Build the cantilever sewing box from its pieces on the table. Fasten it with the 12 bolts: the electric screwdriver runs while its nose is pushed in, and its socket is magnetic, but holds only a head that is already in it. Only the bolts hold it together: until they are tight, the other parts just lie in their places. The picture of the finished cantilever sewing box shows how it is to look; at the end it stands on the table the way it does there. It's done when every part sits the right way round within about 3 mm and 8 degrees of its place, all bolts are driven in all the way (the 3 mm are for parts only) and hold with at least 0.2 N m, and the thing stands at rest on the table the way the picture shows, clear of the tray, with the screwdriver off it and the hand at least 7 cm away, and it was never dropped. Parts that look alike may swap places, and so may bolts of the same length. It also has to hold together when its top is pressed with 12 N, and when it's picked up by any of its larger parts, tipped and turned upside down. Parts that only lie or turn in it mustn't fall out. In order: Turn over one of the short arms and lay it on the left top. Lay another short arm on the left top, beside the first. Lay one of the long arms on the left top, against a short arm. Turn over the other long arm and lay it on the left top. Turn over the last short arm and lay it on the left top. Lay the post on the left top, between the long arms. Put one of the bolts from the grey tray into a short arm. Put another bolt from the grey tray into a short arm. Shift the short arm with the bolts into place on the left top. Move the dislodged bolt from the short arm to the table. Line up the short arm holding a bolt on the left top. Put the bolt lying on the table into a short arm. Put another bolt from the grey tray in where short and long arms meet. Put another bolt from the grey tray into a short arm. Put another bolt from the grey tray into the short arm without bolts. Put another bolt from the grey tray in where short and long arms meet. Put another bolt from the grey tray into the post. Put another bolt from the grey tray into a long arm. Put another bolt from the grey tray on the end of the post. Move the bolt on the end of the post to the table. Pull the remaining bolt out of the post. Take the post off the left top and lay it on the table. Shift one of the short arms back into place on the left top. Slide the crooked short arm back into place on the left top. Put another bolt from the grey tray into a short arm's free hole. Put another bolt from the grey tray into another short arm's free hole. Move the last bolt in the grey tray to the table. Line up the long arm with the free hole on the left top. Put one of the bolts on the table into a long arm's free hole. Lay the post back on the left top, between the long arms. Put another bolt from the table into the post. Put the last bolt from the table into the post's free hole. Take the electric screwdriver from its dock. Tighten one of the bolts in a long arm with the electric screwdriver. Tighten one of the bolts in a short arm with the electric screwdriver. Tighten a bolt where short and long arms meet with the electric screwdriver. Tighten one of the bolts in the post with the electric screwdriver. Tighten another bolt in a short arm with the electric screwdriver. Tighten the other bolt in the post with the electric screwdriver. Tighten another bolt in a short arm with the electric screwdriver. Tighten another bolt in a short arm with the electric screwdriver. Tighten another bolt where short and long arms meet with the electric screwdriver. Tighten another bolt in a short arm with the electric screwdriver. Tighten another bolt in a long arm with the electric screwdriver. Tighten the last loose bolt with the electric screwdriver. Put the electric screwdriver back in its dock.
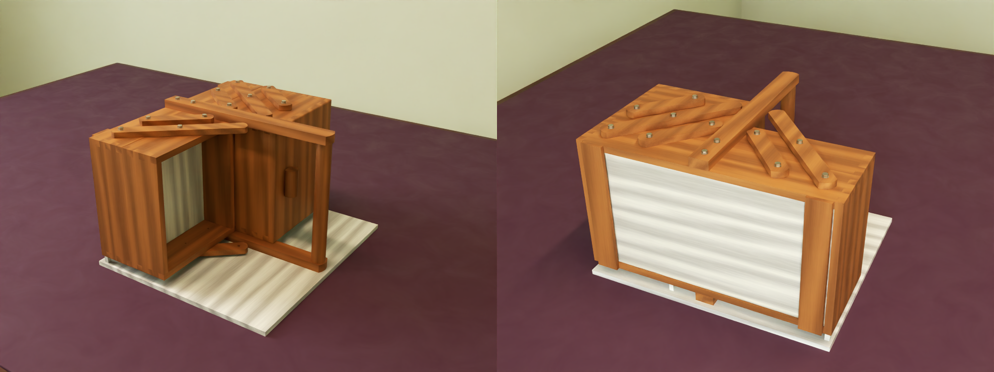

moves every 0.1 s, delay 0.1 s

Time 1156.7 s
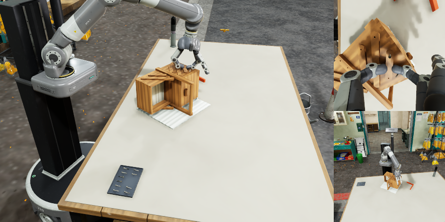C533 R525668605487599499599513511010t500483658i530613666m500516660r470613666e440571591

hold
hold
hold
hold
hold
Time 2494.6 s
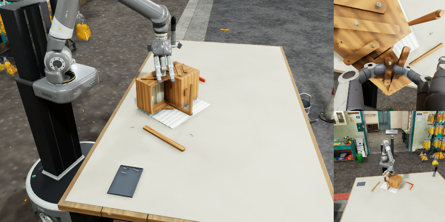C533 R496666584502599486517486402016t500479658i530625657m500518660r470625657e405556593

R499502500
R499502500
hold
hold
hold
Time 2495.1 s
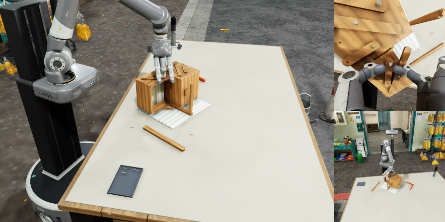C533 R496667584502599486517486402016t500479658i530625657m500518660r470625657e405556593

hold
hold
hold
hold
hold
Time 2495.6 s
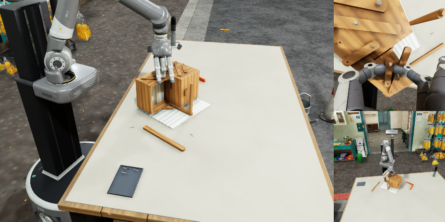C533 R496667584502599486517486402016t500479658i530625657m500518660r470625657e405556593

hold
hold
hold
hold
hold
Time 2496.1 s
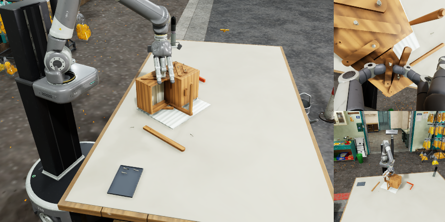C533 R496667584502599486517486402016t500479658i530625657m500518660r470625657e405556593

hold
hold
hold
hold
hold
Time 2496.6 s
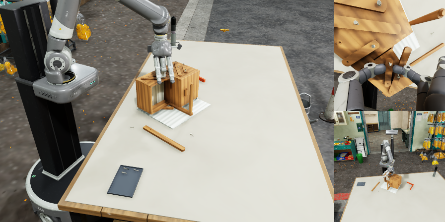C533 R496667584502599486517486402016t500479658i530625657m500518660r470625657e405556593

hold
hold
hold
hold
hold
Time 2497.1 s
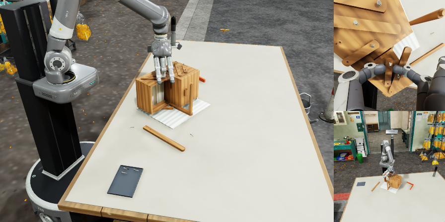C533 R496667584502599486517486402016t500479658i530625657m500518660r470625657e405556593

hold
hold
hold
hold
hold
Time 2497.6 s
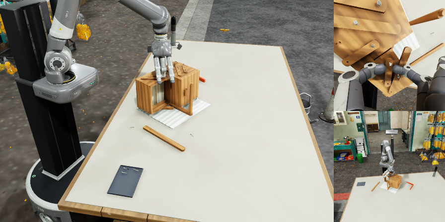C533 R496667584502599486517486402016t500479658i530625657m500518660r470625657e405556593

hold
hold
hold
hold
hold
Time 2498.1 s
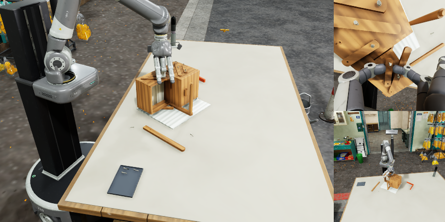C533 R496667584502599486517486402016t500479658i530625657m500518660r470625657e405556593

hold
hold
hold
hold
hold
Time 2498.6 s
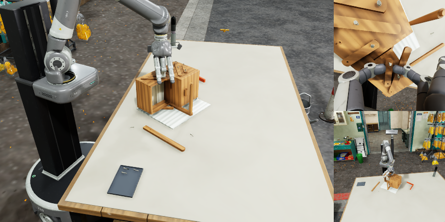C533 R496667584502599486517486402016t500479658i530625657m500518660r470625657e405556593

hold
hold
hold
hold
hold
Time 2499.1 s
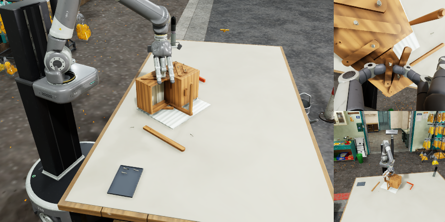C533 R496667584502599486517486402016t500479658i530625657m500518660r470625657e405556593

hold
hold
hold
hold
hold
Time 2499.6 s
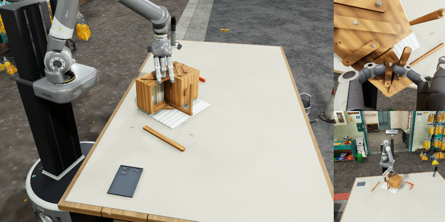C533 R496667584502599486517486402016t500479658i530625657m500518660r470625657e405556593

hold
hold
hold
hold
hold
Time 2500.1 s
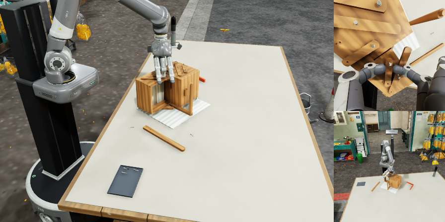C533 R496667584502599486517486402016t500479658i530625657m500518660r470625657e405556593

hold
hold
hold
hold
hold
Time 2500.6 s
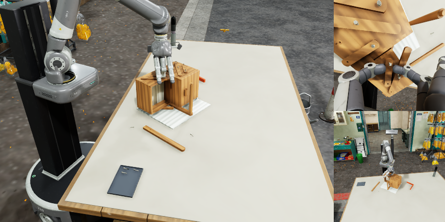C533 R496667584502599486517486402016t500479658i530625657m500518660r470625657e405556593

hold
hold
hold
hold
hold
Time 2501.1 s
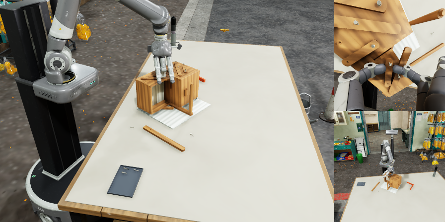C533 R496667584502599486517486402016t500479658i530625657m500518660r470625657e405556593

hold
hold
hold
hold
hold
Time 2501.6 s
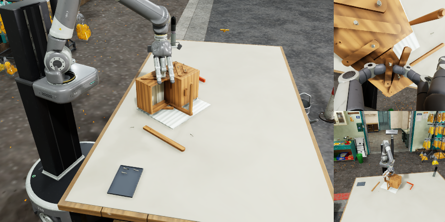C533 R496667584502599486517486402016t500479658i530625657m500518660r470625657e405556593

hold
hold
hold
Rt500505500m500495500
hold
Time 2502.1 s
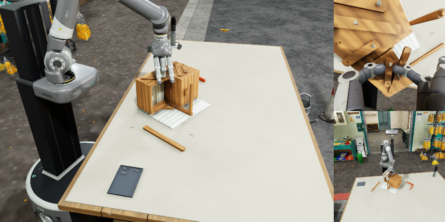C533 R496667584502599486517486402016t500479658i530625657m500518660r470625657e405556593

Rt500505500
Rt500500499m500499499
Rt500501498i500497503m500497498r500496504
R500500499500501500500i500495504r500495505
Rt500502499i500495504m500497499r500493506
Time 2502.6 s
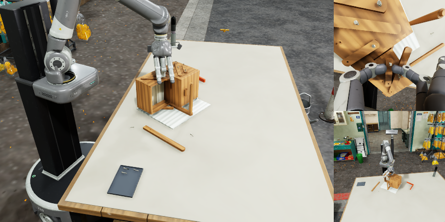C533 R496667584502599486516486402011t500481658i530624658m500515660r470624658e405556593

Ri500496503
Ri500495504r500498502
Ri500494504r500497502
Rr500497502
Ri500497502r500498501
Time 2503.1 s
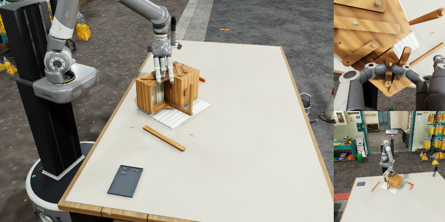C533 R496667584502599486516486402011t500481658i530615665m500515660r470617664e405556593

R500499500r500497502
R500499500499500501500
R500498500
R500498501500500501500
R500498501500500501500
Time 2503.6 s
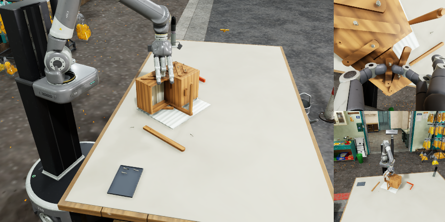C533 R496667584501599485516485402011t500481658i530613666m500515660r470613666e405556593

R500499500500500501500
R500499500
R500499500
hold
hold
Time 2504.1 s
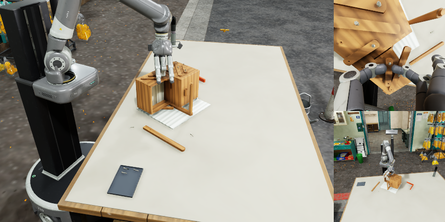C533 R496666584500599485516486402011t500481658i530613666m500515660r470613666e406556593

hold
hold
hold
Re501500493
hold
